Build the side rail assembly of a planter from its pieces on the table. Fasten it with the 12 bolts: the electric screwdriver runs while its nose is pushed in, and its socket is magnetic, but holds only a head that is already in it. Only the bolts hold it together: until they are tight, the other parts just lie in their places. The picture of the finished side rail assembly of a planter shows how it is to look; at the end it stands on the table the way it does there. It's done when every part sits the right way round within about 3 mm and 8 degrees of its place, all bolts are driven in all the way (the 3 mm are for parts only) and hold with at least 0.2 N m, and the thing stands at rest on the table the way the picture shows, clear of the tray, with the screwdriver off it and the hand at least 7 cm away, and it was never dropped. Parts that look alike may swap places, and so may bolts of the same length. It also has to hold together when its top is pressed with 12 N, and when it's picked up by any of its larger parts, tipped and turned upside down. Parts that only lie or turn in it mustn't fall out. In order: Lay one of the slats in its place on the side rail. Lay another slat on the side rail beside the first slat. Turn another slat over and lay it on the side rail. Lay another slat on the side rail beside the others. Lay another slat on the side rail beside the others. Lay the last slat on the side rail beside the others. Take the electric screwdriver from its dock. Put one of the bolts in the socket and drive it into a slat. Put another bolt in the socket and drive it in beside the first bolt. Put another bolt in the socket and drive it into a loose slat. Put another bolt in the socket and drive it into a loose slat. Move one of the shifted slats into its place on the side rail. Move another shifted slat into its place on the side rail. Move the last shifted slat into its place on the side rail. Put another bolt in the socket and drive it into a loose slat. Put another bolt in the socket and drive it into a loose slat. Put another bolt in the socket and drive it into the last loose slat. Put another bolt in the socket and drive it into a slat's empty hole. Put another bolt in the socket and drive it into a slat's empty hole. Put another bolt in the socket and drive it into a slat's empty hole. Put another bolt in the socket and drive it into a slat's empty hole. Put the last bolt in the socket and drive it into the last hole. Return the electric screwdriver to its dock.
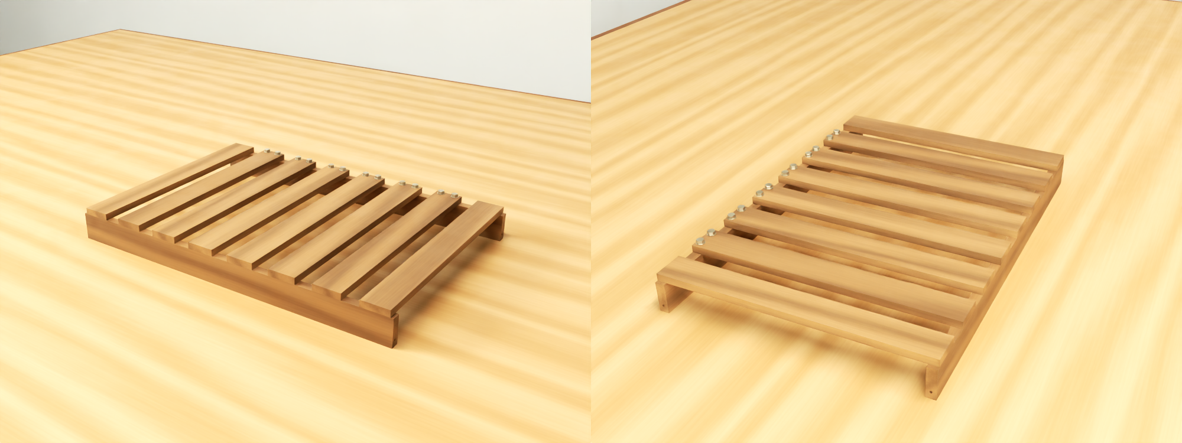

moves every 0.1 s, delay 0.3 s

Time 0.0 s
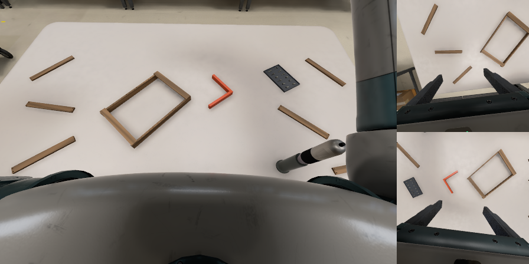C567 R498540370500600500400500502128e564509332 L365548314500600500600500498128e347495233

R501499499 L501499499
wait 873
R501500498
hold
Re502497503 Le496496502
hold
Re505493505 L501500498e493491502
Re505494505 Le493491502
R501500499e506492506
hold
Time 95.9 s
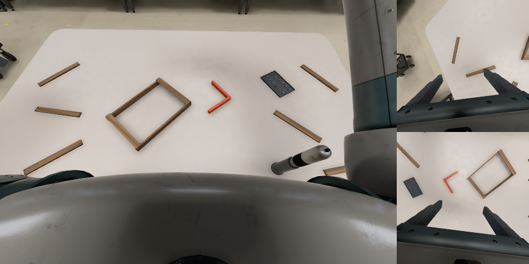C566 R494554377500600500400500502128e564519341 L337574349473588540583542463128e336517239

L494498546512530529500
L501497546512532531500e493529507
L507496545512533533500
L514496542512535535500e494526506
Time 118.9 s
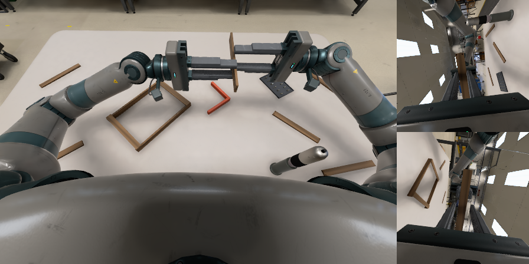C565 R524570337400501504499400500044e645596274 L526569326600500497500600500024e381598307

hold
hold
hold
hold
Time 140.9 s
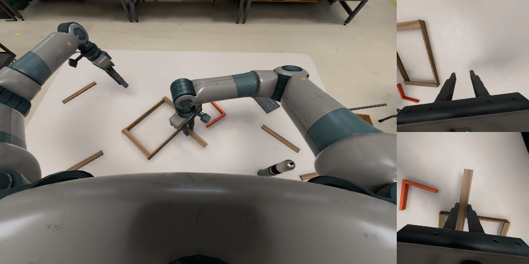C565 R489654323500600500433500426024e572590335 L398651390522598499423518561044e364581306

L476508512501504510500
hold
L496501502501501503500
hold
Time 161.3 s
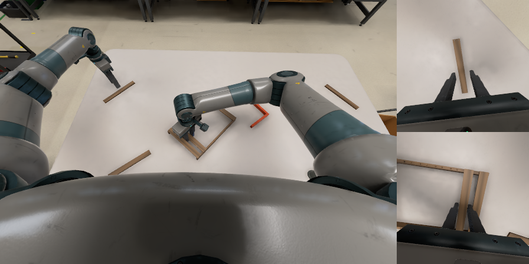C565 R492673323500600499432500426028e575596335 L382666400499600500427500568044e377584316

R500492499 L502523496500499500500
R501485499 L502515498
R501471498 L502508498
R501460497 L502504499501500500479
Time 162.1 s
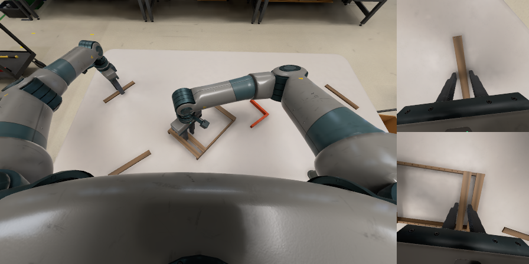C565 R492664323500600500432500426028e575592337 L383678399499600500427500568025e380589316

R501497499500500500500
hold
R501499499
hold
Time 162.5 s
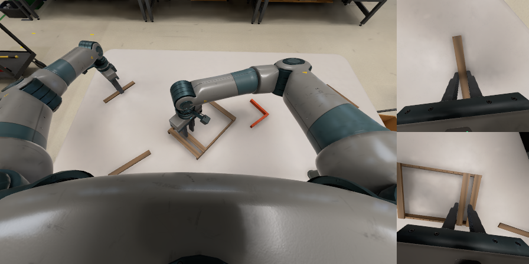C565 R492658323500600500432500426028e575588339 L383678399499600500427499568024e380589316

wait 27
R503498500500502500500 L501496499
R507497500500506500500 L500490499
R517495501500511500500 L501477498
R533495501500516500500 L504460497
R549495503500521500516 L514452491500503500500
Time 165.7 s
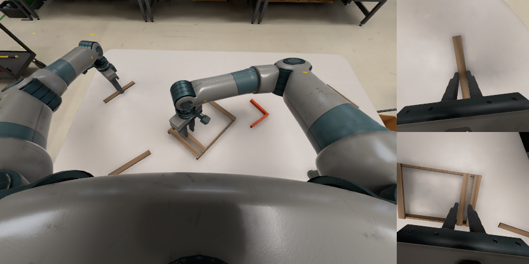C565 R492658323500600500432500427028e575588339 L383678399499600500427499568024e380589316

R561496504500526500500 L530457481500510500500
R567497506500530500500 L545470471499517500500
R569499506500531500500 L555484465499522500500
R570500506500532500500 L559493462499523500500
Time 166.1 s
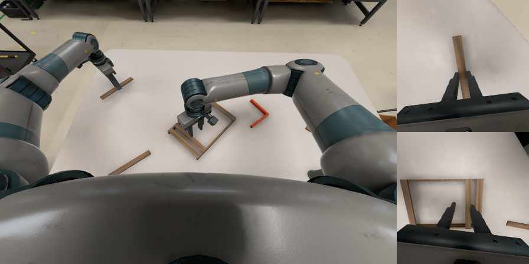C565 R502656324500600500420500440044e583588337 L385667398499600500428499569024e376585314

R571500507500532500500 L560498461499523500500
R571500506500532499500 L559499460499523499500
R570499505500532499500 L560498461499523499500
R569499503500532499500 L559498462499523499500
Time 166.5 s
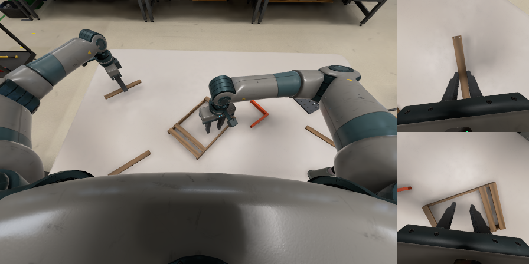C565 R526656327499600500403499474044e611587328 L403661387498600501447498585024e370584309

R571499504500532499500 L559499463499523500500
R571500504500532500500 L560500463499523500500
R571501506500532500500 L561500462499523499500
R569500507501532500500 L561500460499523499500
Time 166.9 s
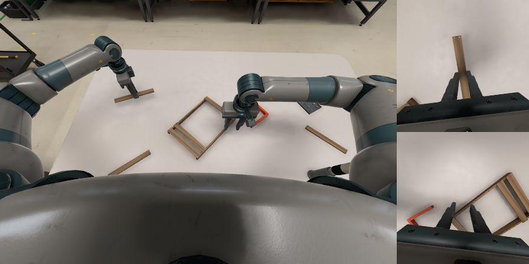C565 R548656329500600500400500509044e631584315 L422661376499600501470499595024e370586308

R567499509500532499500 L560499461500523499500
R566499508500532499500 L558498461500523500500
R567499508500532499500 L557498461500523500500
R569500506501532499500 L557498461499523500500
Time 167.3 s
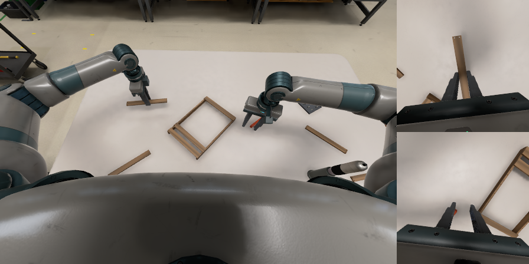C565 R567656331499600500408499539044e644581303 L438661366499600501491499600024e372588310

R570501504501532500500 L558498463499523500500
R570502503500532500500 L558498463499523500500
R571501504500531500500 L558498462500523499500
R570501504500529499500 L558499460500523499500
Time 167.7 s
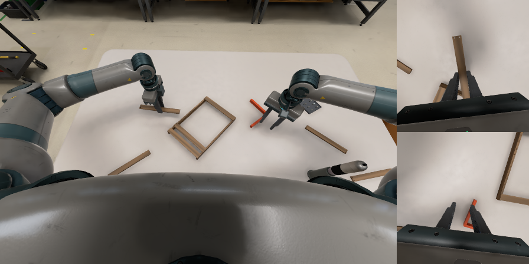C565 R588657333500600500427500568044e655575289 L456661354499600501516499599024e379592315

R570499503501528499500 L559499459500523499500
R570499500501528499500 L559499458499522500500
R570498497500529499500 L558498459499521500500
R569499494500531500500 L553502463500520500500
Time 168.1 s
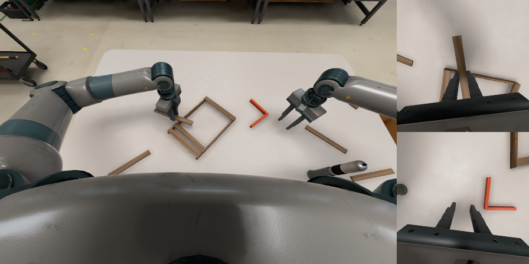C565 R613657335500600500456500590044e664568272 L477661341500600501543499590024e394597323

R567500491500532500500 L544510471500517500500
R565500488501534500500 L532517479500513500500
R564498484501536499500 L519518489500508499500
R564497479500538499500 L509514495500504499500
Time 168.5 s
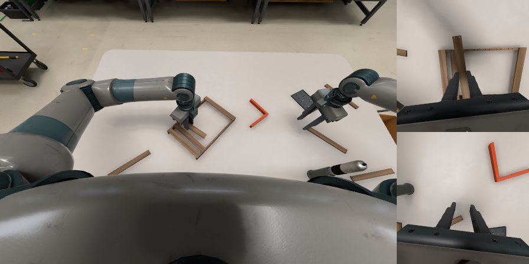C565 R634658334500600499488500599044e667562262 L494661330499600501562500578024e410601328

R563497474500538499500 L502508498
R561498470500537499500
R559498467500534499500
R552502467500530499500
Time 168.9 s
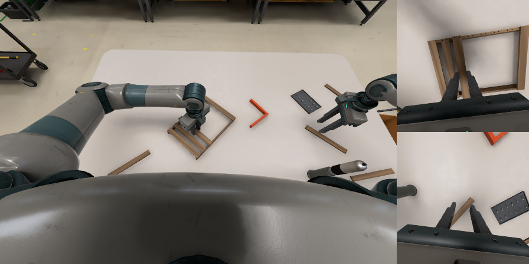C565 R654658329500600500528500596044e669557252 L499666327500600501568499574024e414604328

R542510472500525500500
R530516480500519500500
R517517489
R508513495
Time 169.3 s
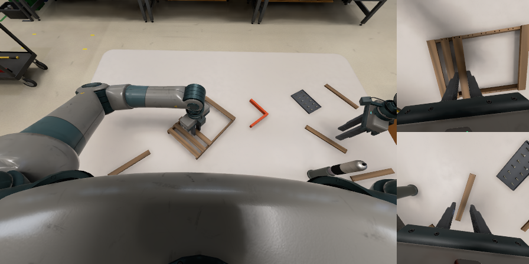C565 R671659319500600499559501581044e670551245 L499667327500600501568499574024e414604328

R502507497
hold
hold
R499499499
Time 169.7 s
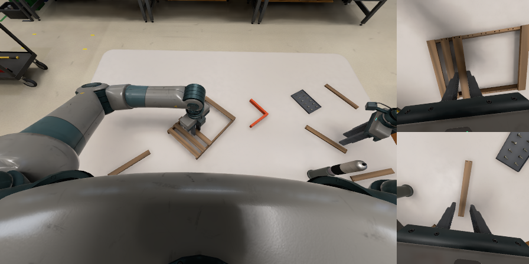C565 R675663317499600499567501575044e670552245 L499667327500600501568499574024e414604328

hold
hold
hold
hold
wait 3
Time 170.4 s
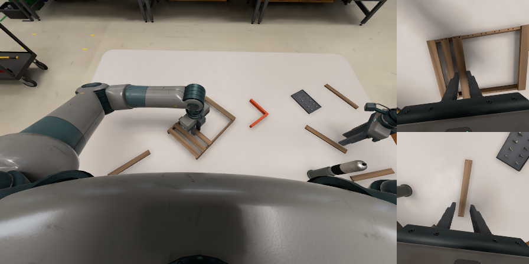C565 R676664317500600499566501575044e670552245 L499667327500600501568499574024e414604328

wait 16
L499499500
L497500502
L497502503
L497506502
L498509500
L499510499
L499509499
L499507499
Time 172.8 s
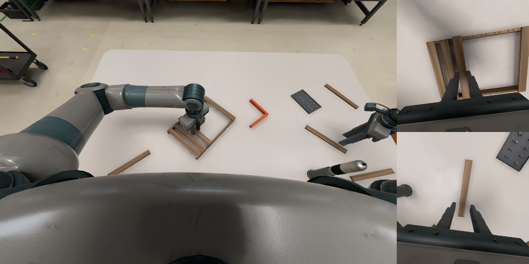C565 R676664317500600499566501575044e670552245 L498668328500600501568499574024e413604328

L499505499
L499505499
hold
hold
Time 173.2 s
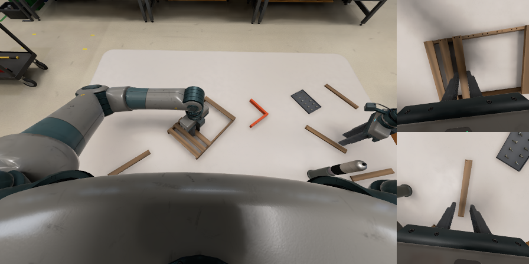C565 R676664317500600499566501575044e670552245 L498671328500600501568499574024e413605327

hold
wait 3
Le502495504
hold
hold
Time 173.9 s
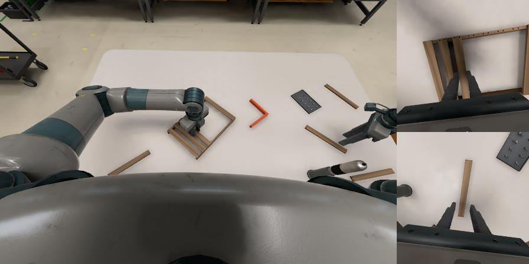C565 R676664317500600499566501575044e670552245 L498672328500600501568499574024e413606327

hold
hold
hold
hold
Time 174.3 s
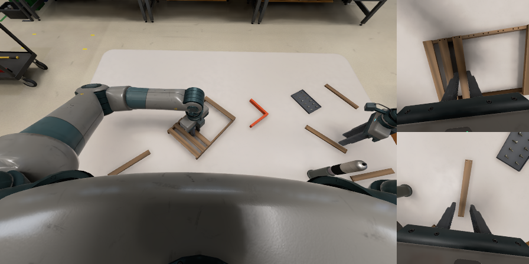C565 R676664317500600499566501575044e670552245 L498672328500600501568499574024e413605328

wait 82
R499500499 L499501499500500500504
R499504499
R499510499
R499518499 L500499500
R498525499 L500498500
R497529499501499499500 L500497500
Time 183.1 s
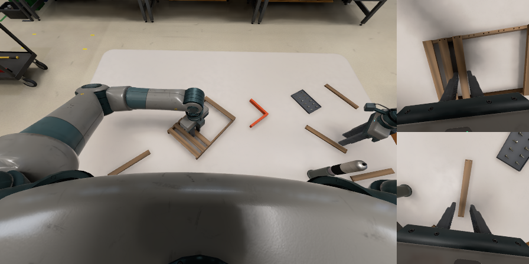C565 R676665317500600499567501575044e670553245 L498672328500600501568500574028e413605328

R497528499 L499495499
R497522498 L499492499
R498515499 L499484499
R499507499500500500500 L500470499
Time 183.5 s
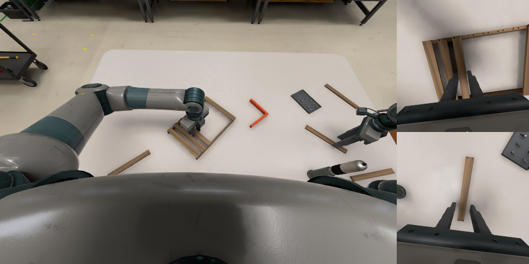C565 R675674317500600500566500575044e670556248 L499672328500600501568500574028e413604328

R500503500500500500460 L500460498
R500501499500500500460 L500460499
R499500499500500500460 L499469500
R499499499500500500490
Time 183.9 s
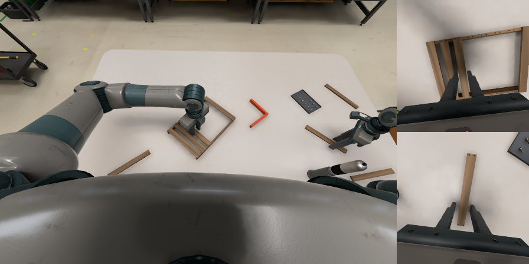C565 R675678316500600500566500575043e669558249 L499664328500600501568499574028e414601330

R499499499500500500490
R499499499500500500490 L500497499
hold
hold
